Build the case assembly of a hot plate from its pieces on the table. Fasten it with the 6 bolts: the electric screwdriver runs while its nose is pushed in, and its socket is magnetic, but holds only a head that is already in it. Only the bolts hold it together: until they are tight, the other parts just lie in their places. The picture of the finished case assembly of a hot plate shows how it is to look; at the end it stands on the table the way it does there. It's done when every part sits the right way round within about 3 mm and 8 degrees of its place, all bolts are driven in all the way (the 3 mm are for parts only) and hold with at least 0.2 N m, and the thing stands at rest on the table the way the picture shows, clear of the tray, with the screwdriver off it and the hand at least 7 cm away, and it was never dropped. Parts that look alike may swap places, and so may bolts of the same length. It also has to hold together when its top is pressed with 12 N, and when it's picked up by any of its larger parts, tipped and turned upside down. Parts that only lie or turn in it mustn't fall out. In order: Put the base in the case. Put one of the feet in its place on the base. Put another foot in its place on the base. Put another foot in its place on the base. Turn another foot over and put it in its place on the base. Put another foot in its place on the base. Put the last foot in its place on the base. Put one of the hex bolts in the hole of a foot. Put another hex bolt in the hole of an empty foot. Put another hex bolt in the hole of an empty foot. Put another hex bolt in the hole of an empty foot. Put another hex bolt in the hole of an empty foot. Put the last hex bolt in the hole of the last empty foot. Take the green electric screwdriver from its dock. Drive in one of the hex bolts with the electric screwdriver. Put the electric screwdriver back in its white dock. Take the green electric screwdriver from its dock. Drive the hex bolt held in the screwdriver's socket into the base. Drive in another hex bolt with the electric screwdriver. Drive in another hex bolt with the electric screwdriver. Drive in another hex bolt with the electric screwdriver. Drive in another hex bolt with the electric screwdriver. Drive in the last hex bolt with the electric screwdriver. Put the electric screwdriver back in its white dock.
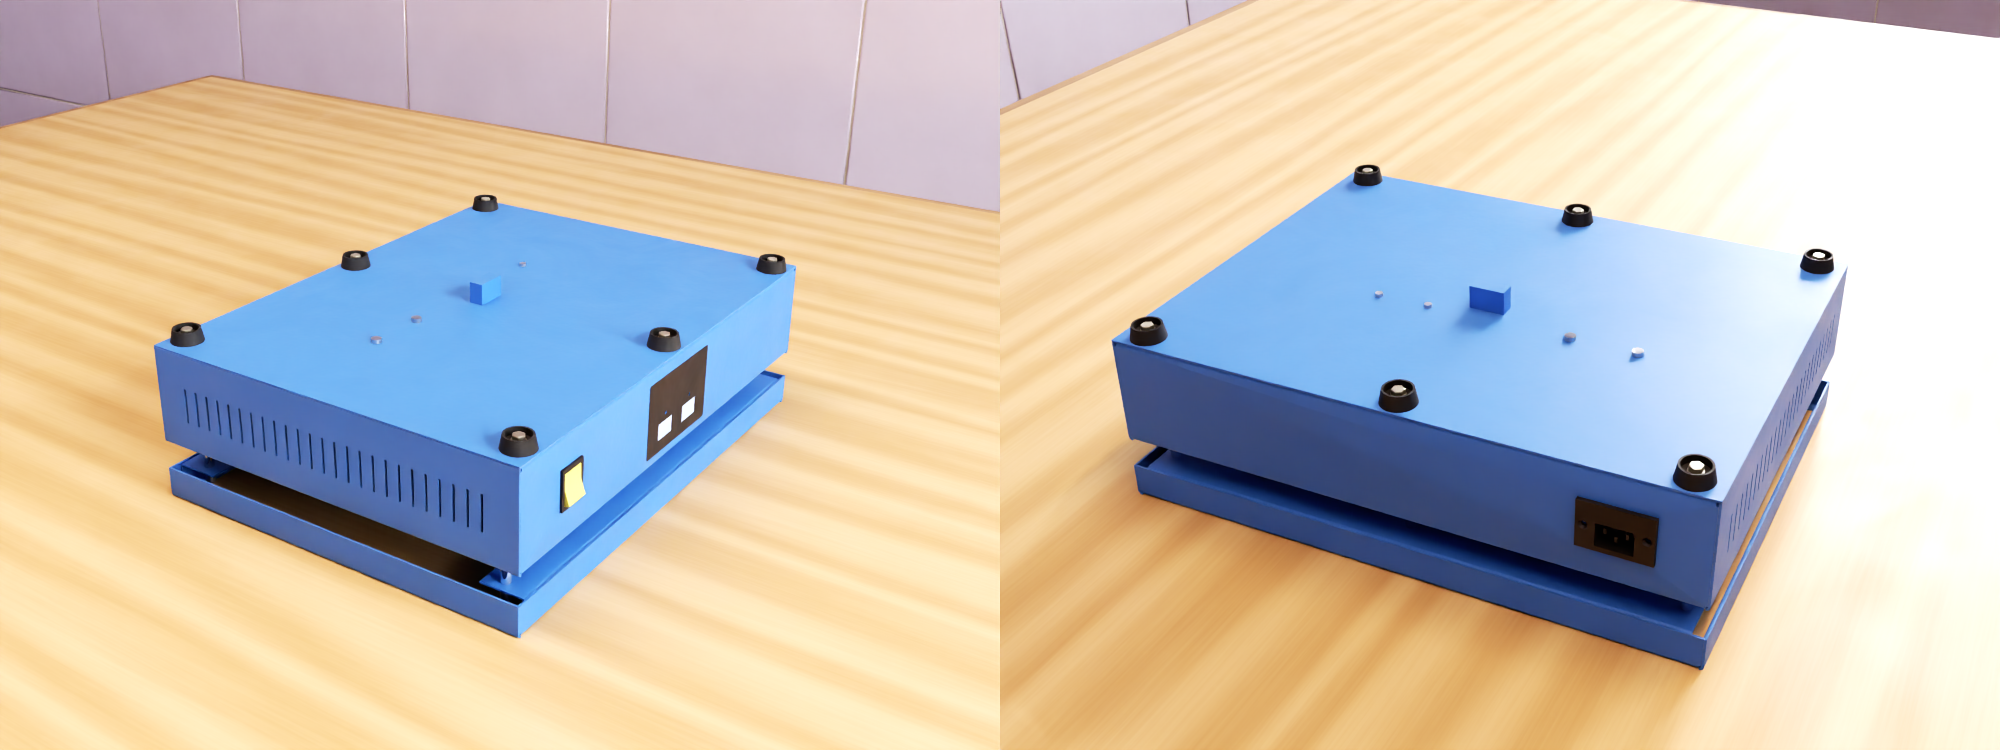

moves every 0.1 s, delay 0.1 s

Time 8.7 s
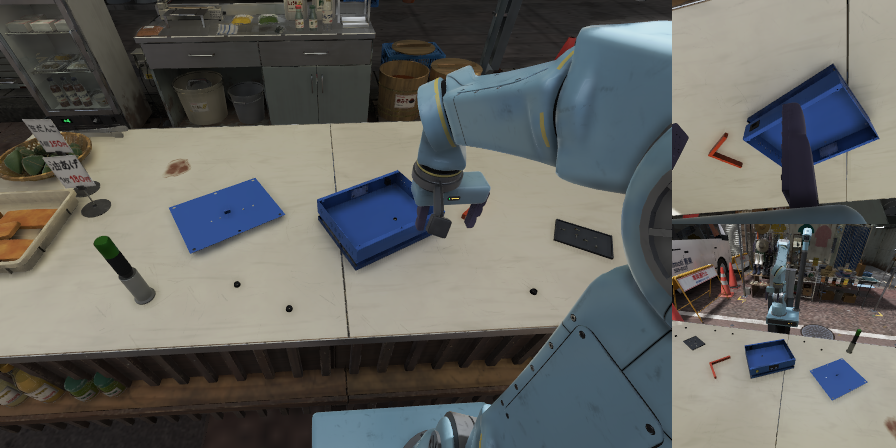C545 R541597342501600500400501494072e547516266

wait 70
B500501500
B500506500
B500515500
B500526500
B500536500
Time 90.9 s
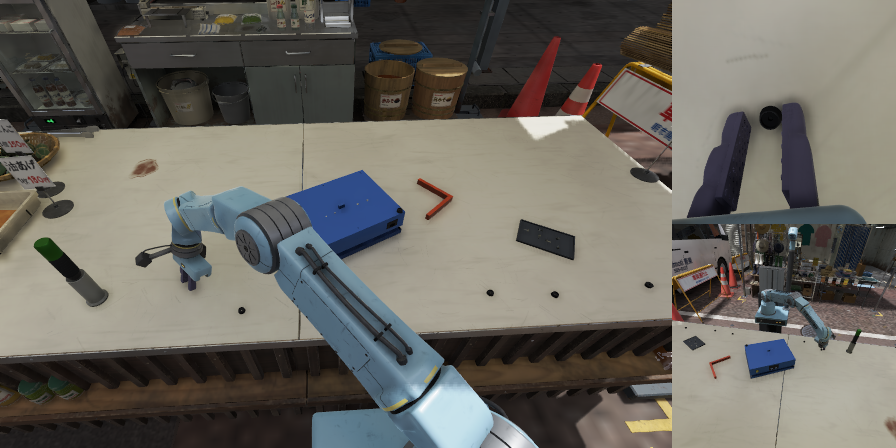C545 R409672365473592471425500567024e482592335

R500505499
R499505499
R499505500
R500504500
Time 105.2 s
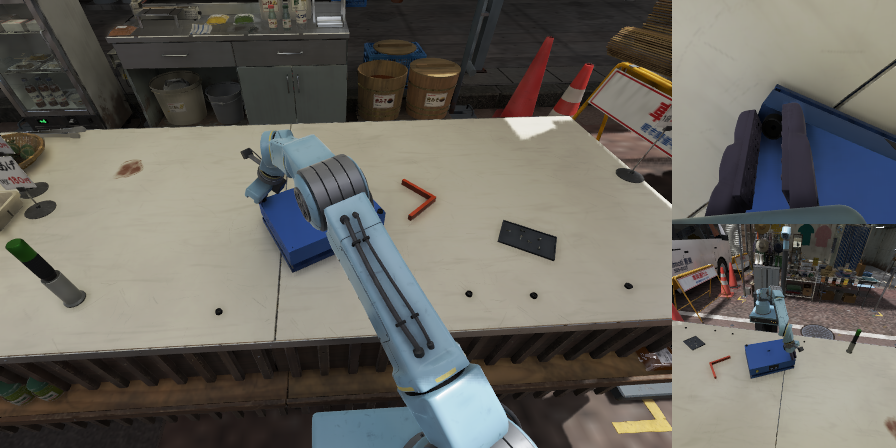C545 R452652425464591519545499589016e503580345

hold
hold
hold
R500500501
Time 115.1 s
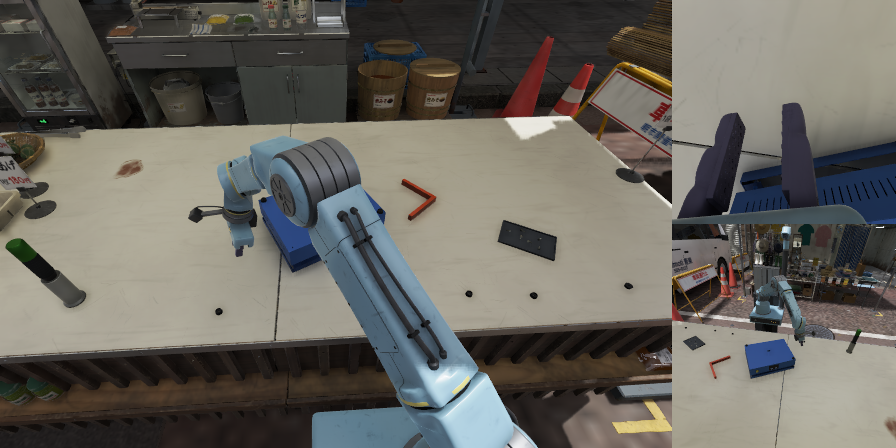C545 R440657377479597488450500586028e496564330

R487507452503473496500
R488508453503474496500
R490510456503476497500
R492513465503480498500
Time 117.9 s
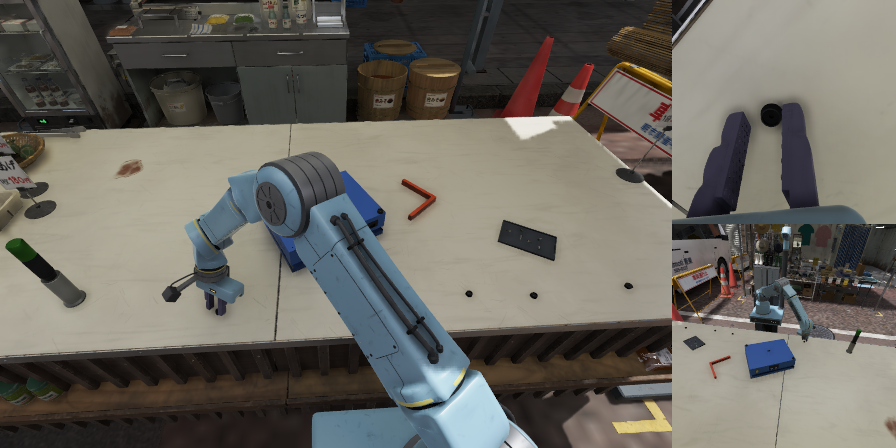C545 R431671346483592466410500545024e494571334

R500505498
R500505500
R499505500
R499506500
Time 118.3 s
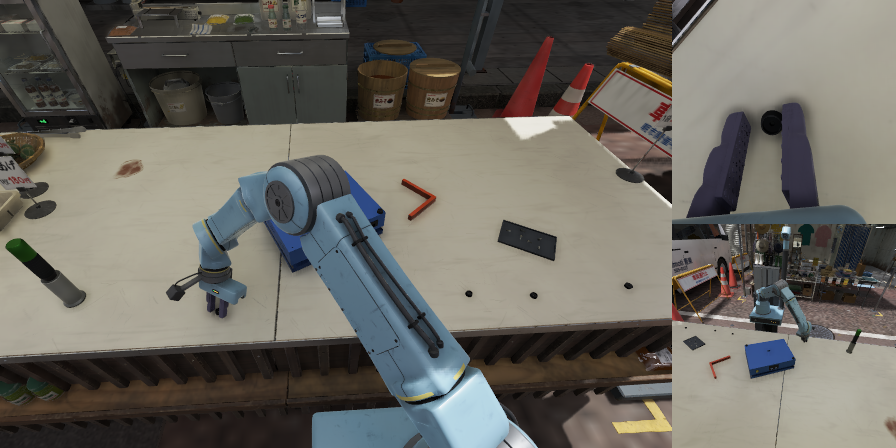C545 R431674346482591463410500544024e495573336

R500505500
R500500500
hold
hold
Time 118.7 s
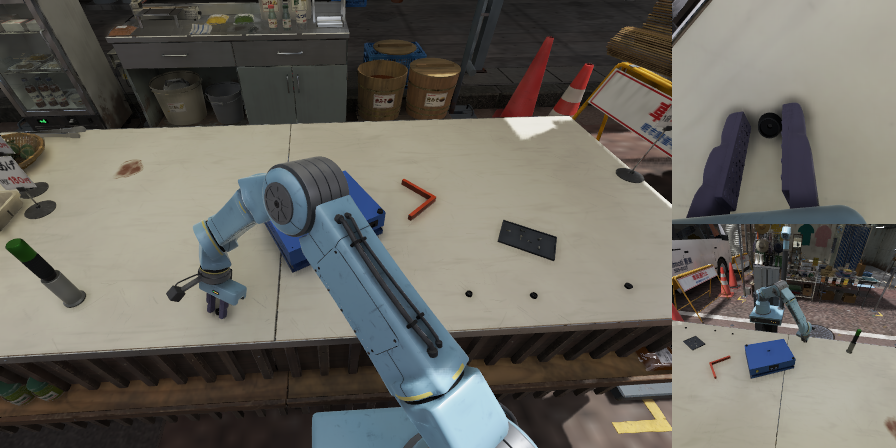C545 R431674346482591463410500544024e495573336

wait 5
R500500500500500500488
hold
R501499500
hold
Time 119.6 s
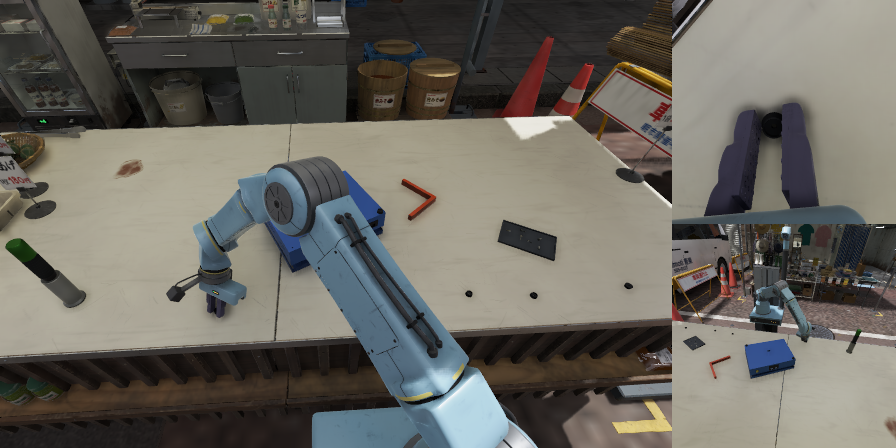C545 R431674346482591463410500544016e495573336

hold
R500500500500500500495
hold
hold
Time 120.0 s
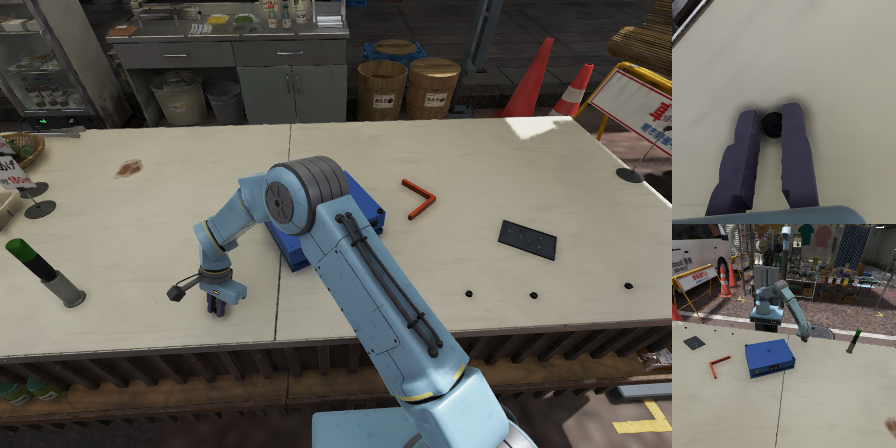C545 R431674346482591463410500544016e495573336

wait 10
R500498500
R500494501
R505488504500503500500
R512484508500507500500
R523481514500512500500
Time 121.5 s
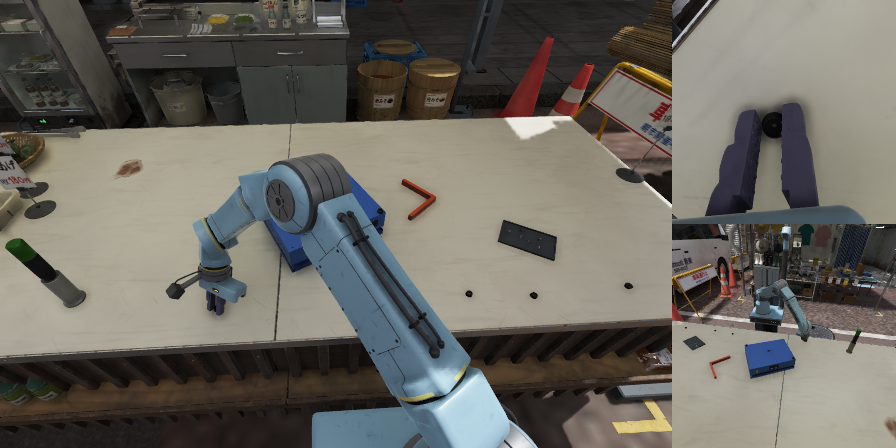C545 R433670347480591463412500547016e498569335

R532480518500516500500
R536480521499518500500
R537480522499520500500
R537481522500520500500
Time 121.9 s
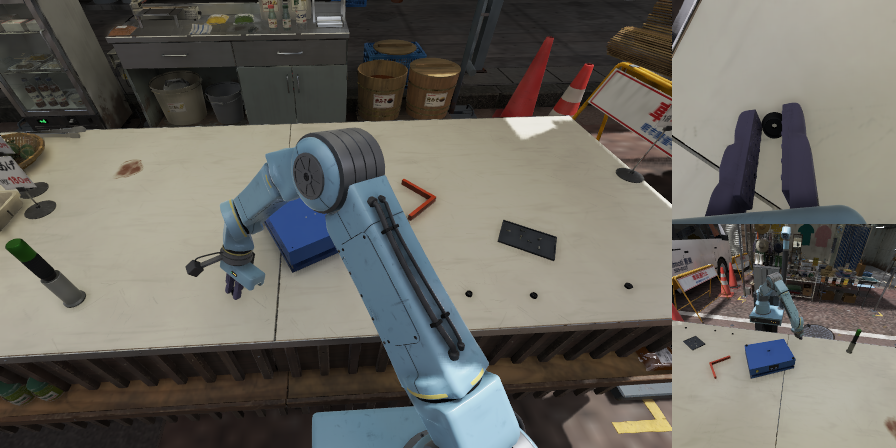C545 R446662355472591469426500567016e511558335

R538481521500520500500
R539481521500520500500
R540480522500520500500
R539481522500519500500
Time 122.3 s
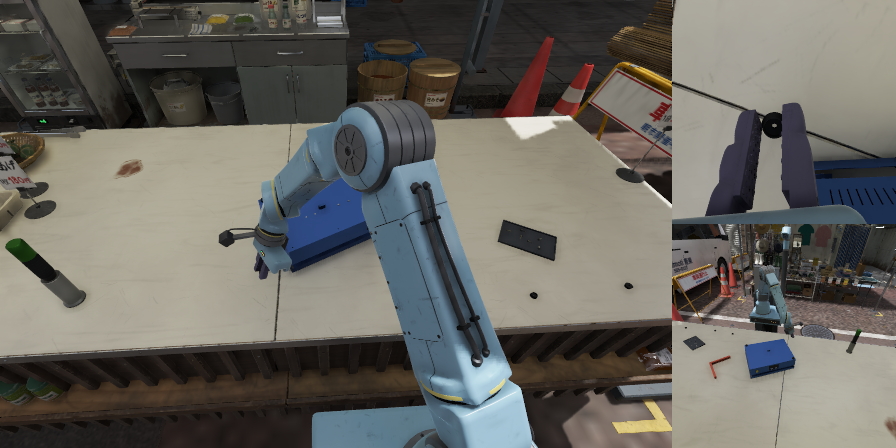C545 R463653364463591479450500587016e524548332

R535483520500518500500
R526490515500515499500
R515497510500511499500
R506503506500506500500
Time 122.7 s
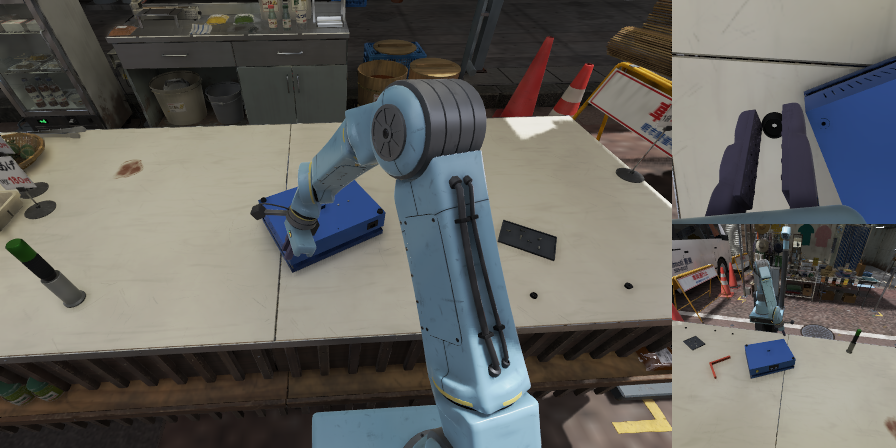C545 R476647372460591489473500596016e530544329

R501504502
R499503500500500500500
hold
hold
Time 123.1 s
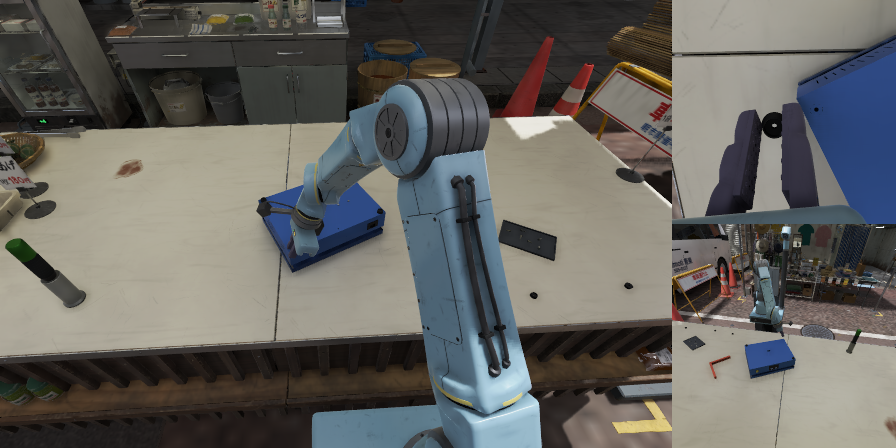C545 R477648373459591490476500597016e530544329

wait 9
R499501501
R499501504
R498502508
R497505513
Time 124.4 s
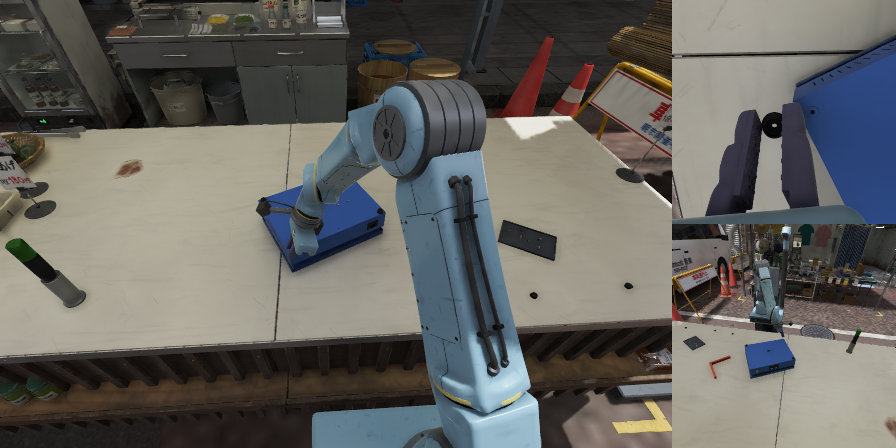C545 R477649375459591490476500597016e529545331

R497506514
R497505511
R498504507
R499503505
